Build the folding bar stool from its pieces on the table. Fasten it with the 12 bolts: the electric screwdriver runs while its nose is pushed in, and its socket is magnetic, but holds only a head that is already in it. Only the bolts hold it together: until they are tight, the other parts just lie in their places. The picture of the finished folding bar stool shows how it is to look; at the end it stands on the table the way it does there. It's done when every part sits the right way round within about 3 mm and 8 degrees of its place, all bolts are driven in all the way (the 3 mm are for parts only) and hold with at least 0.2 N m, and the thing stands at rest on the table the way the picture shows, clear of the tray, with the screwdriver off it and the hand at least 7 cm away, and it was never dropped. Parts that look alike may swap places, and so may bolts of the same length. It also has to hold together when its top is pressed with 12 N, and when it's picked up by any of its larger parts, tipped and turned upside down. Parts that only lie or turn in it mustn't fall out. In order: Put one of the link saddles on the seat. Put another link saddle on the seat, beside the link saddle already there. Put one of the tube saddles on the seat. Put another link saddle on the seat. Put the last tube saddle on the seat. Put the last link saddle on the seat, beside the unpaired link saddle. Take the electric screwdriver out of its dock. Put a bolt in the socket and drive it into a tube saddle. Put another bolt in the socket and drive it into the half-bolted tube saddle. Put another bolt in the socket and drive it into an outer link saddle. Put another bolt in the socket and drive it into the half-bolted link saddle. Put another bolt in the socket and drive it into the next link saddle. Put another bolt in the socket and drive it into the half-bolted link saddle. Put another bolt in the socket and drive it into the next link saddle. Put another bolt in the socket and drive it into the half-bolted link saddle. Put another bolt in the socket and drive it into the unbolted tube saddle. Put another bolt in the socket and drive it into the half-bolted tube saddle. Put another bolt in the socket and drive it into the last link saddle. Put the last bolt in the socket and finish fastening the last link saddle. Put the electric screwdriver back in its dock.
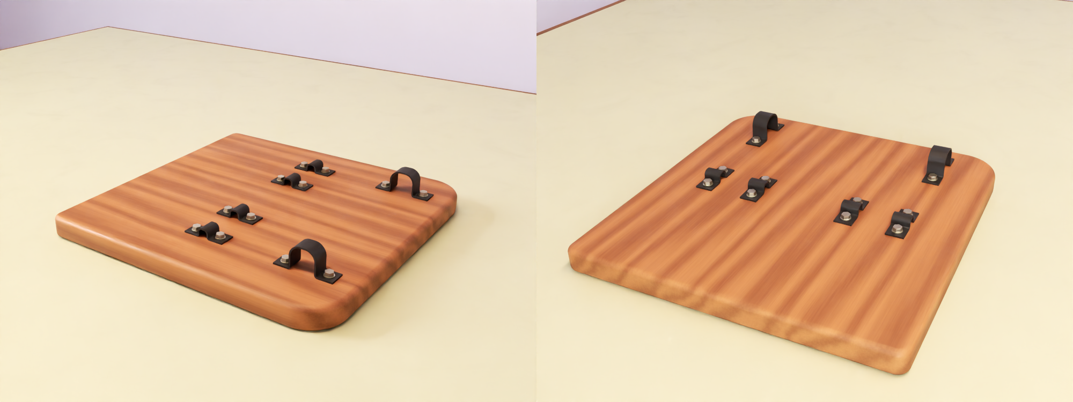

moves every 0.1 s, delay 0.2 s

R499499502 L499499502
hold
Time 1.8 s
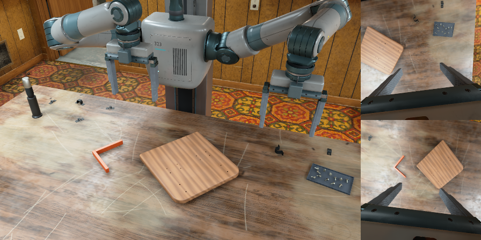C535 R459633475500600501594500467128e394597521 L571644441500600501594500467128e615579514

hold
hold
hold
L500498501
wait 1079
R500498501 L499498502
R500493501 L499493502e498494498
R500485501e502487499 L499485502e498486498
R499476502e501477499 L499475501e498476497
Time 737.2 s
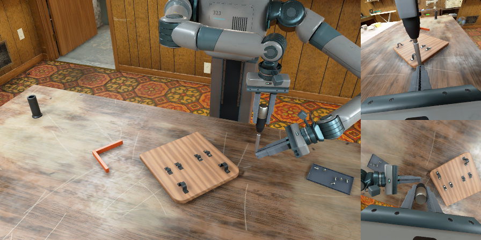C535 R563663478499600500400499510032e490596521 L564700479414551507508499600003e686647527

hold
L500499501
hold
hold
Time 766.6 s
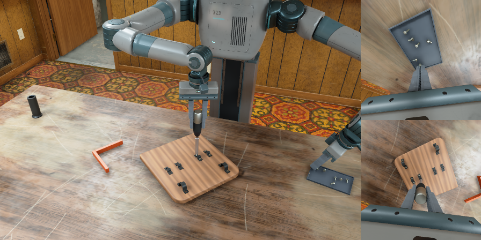C535 R510677492499600501400499501032e438605538 L620716479471591530429500430003e690630523

R499500501
hold
R499500501
hold
hold
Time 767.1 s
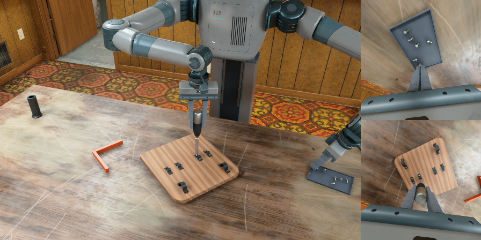C535 R510677492499600500400499501032e438605538 L620716479471591530429500430003e690630523

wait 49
R500499501
R500500501
R500501501
R499501501
hold
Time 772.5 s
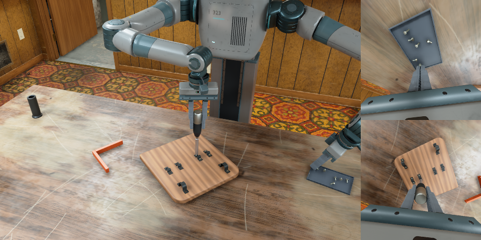C535 R510677492499600501400499501032e438605538 L620716479471591530429500430003e690630523

R499500501
hold
hold
R500499502
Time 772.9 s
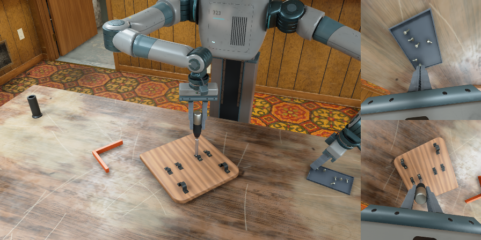C535 R510678492499600501400499501032e438605538 L620716479471591530429500430003e690630523

R500500502
hold
hold
R500499501
hold
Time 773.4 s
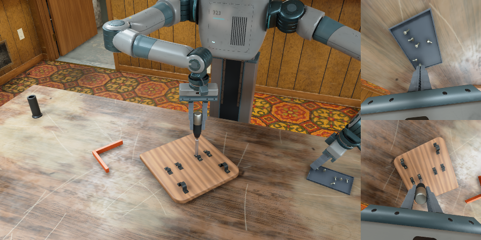C535 R510678492499600500400499501032e438606538 L620716479471591530429500430003e690630523

hold
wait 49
R500500501 L499496501
R500502501 L499494502
R500504501 L499489502
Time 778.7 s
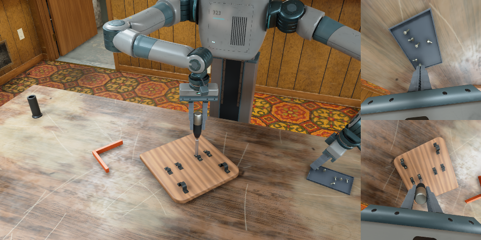C535 R510678492499600501400499501032e439606537 L620716479471591530429500430003e690630523

R500505501 L500486502
R499506501 L499482501499497499500
L498480500498493498500
L495478499496484496500
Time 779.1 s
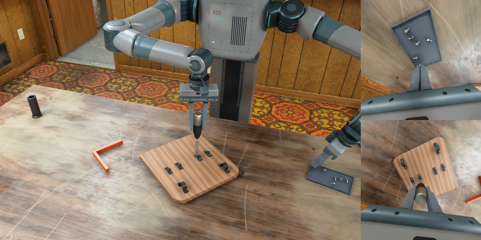C535 R510679492499600501400499501032e439606537 L620713479471591530429500430003e691629523

R499504501 L491477497495475493500
R499505501 L485479496494467490500
L479482496494461488500e501490499
R499505501 L474486495495458487500
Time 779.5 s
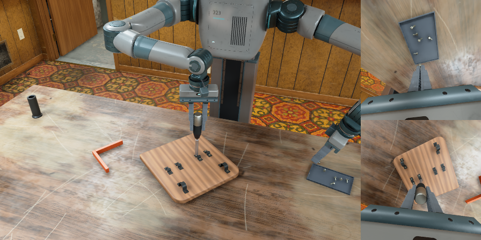C535 R510679492499600501400499501032e439606537 L619707479472594521441501419003e693625526

R499505501 L471488495495457486500
R499506501 L470491495497457485500
L469494495499456485500
L470496495501456484500
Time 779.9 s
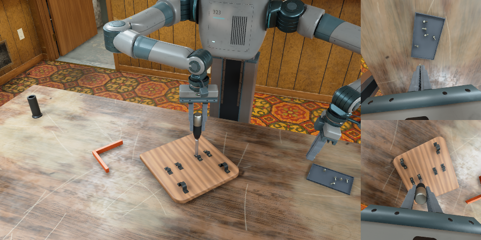C535 R510680492499600501400499501032e439606537 L613703477478597507475501403003e693623525

L471497496502456484500
L473497497504456484500
L474496497505456485500e452514461
L474496498507456486500
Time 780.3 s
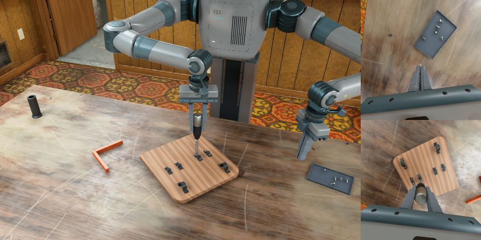C535 R510680492499600501400499501032e439607537 L603702475495600500525501403003e683628515

L474496499508456487500
L475497500510456488500
L476497501511456489500
L476496501513456491500
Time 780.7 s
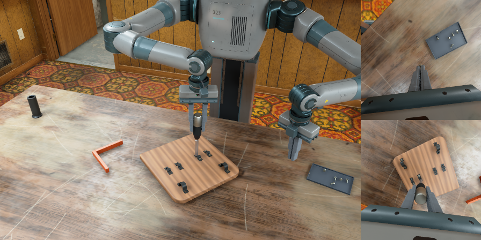C535 R510680492499600501400499501032e439607537 L596701475507600507562501421003e669633504

L475496501513456492500e467505483
L475496502514456494500e473497485
L475496502514457496500
L475497503515457498500
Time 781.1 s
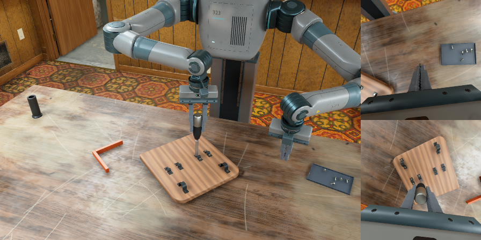C535 R510680492499600501400499501032e439607537 L588700475511596526593500462003e657636498

L474497503515456500500
L475497504515456502500e500509502
Re500501500 L476497504515456503500
L478498504515456505500
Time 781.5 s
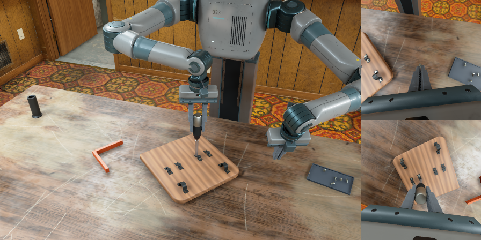C535 R510680492499600501400499500032e439607537 L580700475497590542600500507003e652636495

L479498505514456507500e523517518
L480499505513456509500
L481499505512456510500
L482499505511456511500
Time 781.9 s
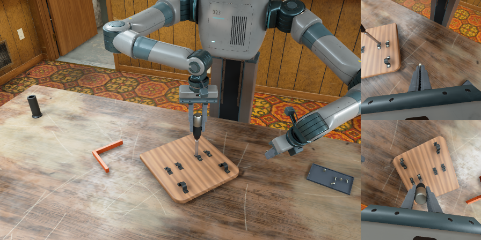C535 R510680492499600501400499501032e439606537 L574699477472583549586499550003e656639498

L483499504510456513500
L485499504508456514500
L487499504506457515500
L489499504504461514500
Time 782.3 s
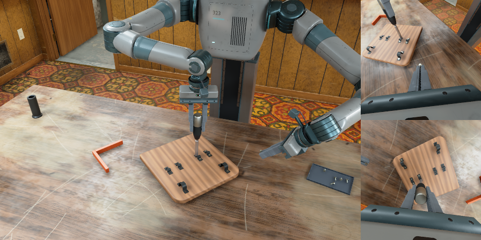C535 R510680492499600501400499501032e439607537 L568700478443573538555499583003e668643507

L491499504503466512500
L492498503502476509500
R499504501 L494498502501485506500
hold
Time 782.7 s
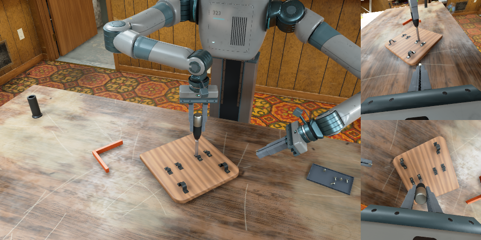C535 R510680492499600501400499501032e439607537 L565700479423563514518499598003e682644520

hold
hold
hold
hold
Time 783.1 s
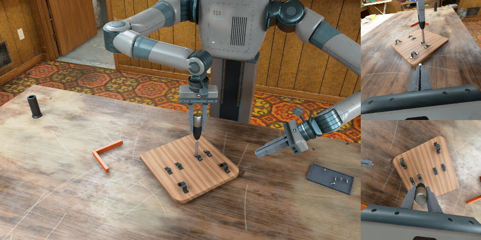C535 R510680492499600501400499501032e439607537 L564700479420560507509499600003e685644524

hold
hold
hold
hold
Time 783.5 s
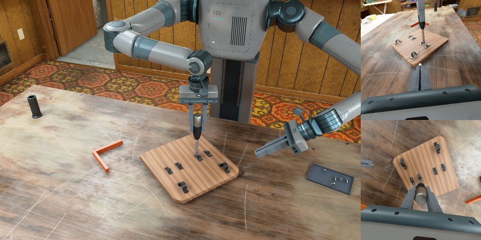C535 R510680492499600501400499501032e439607537 L564700479420559507508499600003e686644524

hold
hold
hold
hold
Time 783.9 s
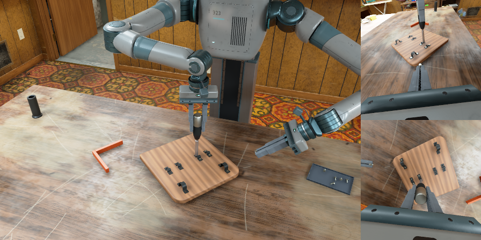C535 R510680492499600501400499501032e439607537 L564700479420559507509499600003e686644524

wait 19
R499503501
R499500501
R500495501
R499489502
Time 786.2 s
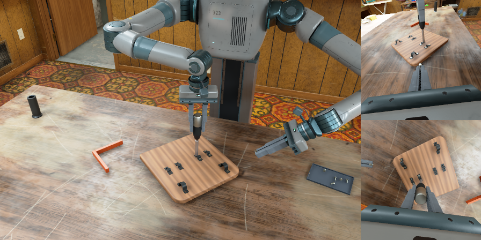C535 R510680492499600501400499501032e439607537 L564700479420559507509499600003e685644524

R499482502
R499474502
R499466502
R499469502
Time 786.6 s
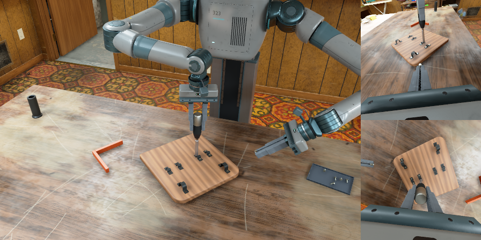C535 R510679492499600501400499501032e438606538 L564700479420560507509499600003e686644524

R499476502
R499485501
hold
hold
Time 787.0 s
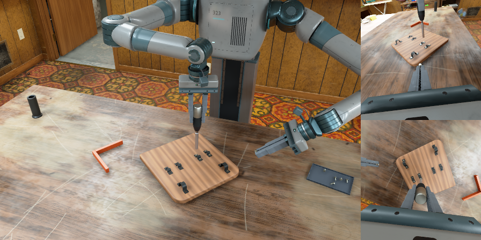C535 R509670492499600500400499501032e438601538 L564700479420559507509499600003e686644524

hold
hold
hold
hold
hold
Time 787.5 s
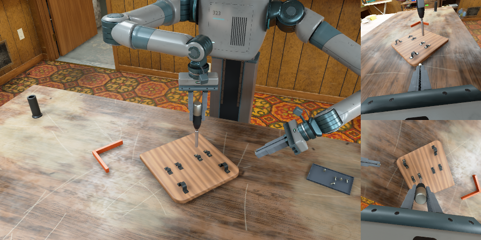C535 R509668492499600500400499501032e438600538 L564700479420560507509499600003e686644524

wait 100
R505496501
R515493498500502500500
R530488495500504500500
R545483491500508500500
R558479488499510500500
R565477486499512500500e560483475
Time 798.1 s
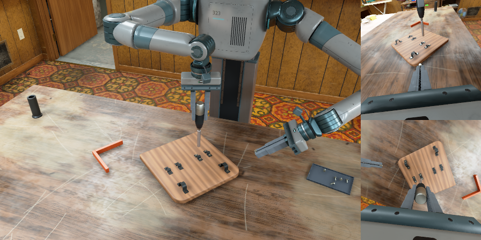C535 R512667491499600501400499502032e441599536 L564700479420560507509499600003e686644524

R568476485499513500500
R570477485499513499500
R569479486499514499500
R567483487499513499500
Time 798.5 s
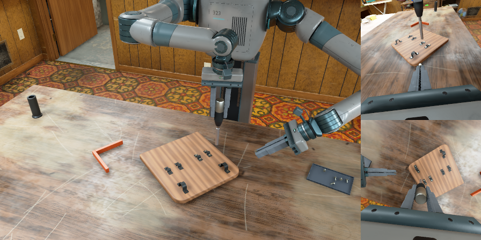C535 R528662487499600501401499512032e457594529 L564700479420560507509499600003e686644524

R561489489499513500500
R552496491499511500500
R540503493499508500500
R527507496499505499500
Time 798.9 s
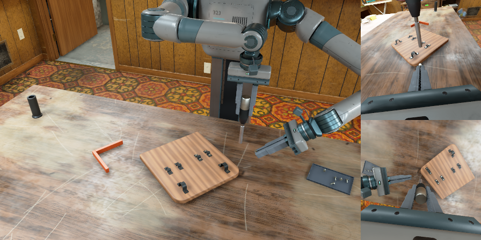C535 R551656482499600501404499527032e477591524 L564700479420560507509499600003e685644524

R516508498
hold
hold
hold
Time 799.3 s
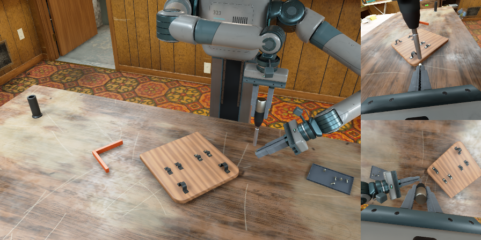C535 R562658479500600500406499534032e488592522 L564700479420559507509499600003e685644524

hold
hold
hold
hold
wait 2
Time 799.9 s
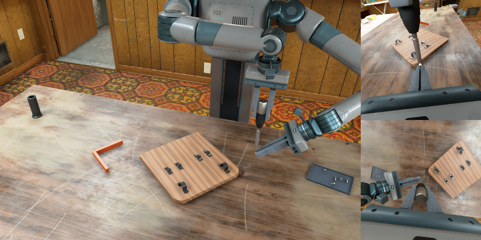C535 R563659479500600500406500534032e488592522 L564700479420559507509499600003e685644524

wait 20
R500500501
R500505501
R500509500
R500510500
R499508500
R499504501
hold
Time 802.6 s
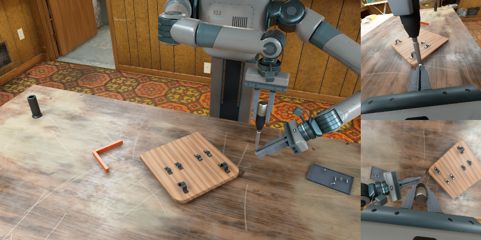C535 R563661479500600500406500534032e489594522 L564700479420560507509499600003e685644524

R499500501
hold
R500500501
hold
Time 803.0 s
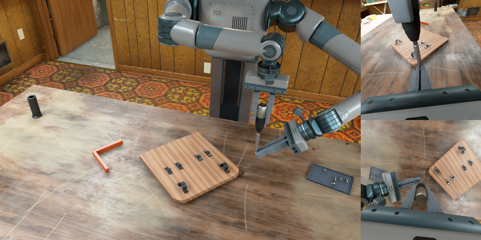C535 R563662479500600500406500534032e489595522 L564700479420559507509499600003e685644524

hold
R499499502499499500500
R499499502499496500500
R499500502499494500500
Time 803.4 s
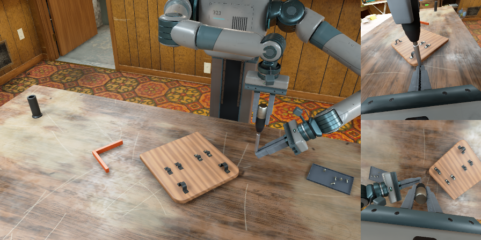C535 R563663479500600500406500534032e489595522 L564700479420560507509499600003e685644524

R499499501500492500500
R500499501500492500500
R500499501500494500500
hold
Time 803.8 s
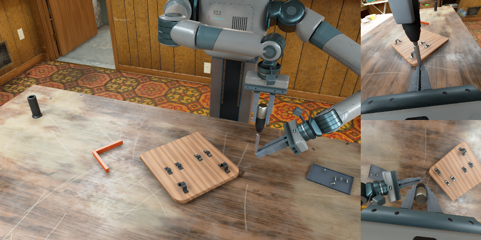C535 R563663479500600500404500530032e489595522 L564700479420560507509499600003e685644524

hold
hold
hold
hold
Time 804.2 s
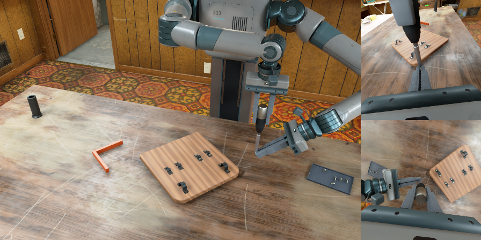C535 R563663479500600500403500525032e489595522 L564700479420559507508499600003e685644524

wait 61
L499499501500500500514
L499499501500499500506
hold
hold
hold
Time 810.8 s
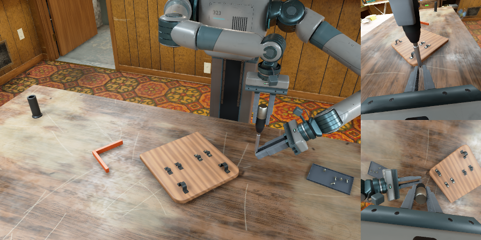C535 R563663479500600500403500525032e489595522 L564700479420559507508499600007e685644524

hold
hold
R497492501
R495482501
R481478500
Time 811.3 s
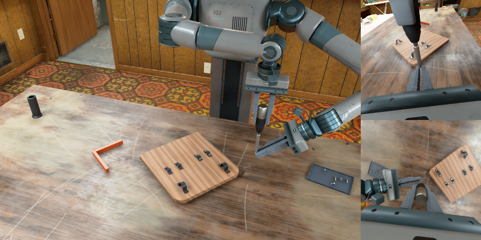C535 R563663479500600500403500525032e489595522 L564700479420559507508499600007e686644524

R463481499
R445489498 L502499502
R434497497 L505499501
R430502497 L510499501
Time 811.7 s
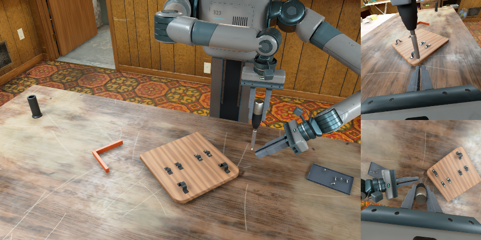C535 R557658478500600500403500525032e486592522 L564700479420559507508499600007e686644524

R430506497 L516499500500501499500
R430507497 L522499499499505498500
R428507498 L527499497499510495500
R426507498 L530499494498518491500
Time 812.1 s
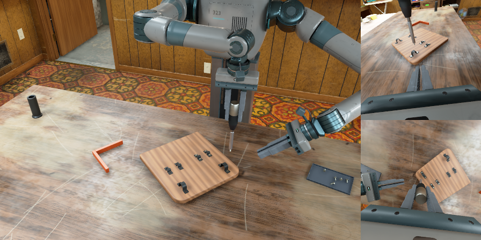C535 R537659477500600500403500525032e468593525 L567700479420560507508499600007e687643525

R425507498 L532499492497527487500
R428508497 L532499490495533484500
R433509497 L533499488494537482500
R444512497 L533500487492539482500
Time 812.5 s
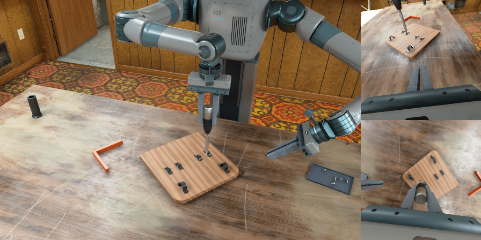C535 R518661476500600500403500525032e451595531 L575700477426565517522500597007e686641523

R455515498 L534500486490539482500e462492461
R468517499 L534501486488540483500
R479515500 L534501486486540485500
R488511501 L533502486485540486500
